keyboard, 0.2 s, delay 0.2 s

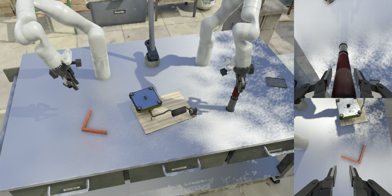R -342 823 838, 34 94 7, 20 1 -98, 31. L 466 874 881, 19 98 -1, 7 0 100, 53. Camera 1064, 0 74 67, 100 0 0

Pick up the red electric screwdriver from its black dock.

L> x40
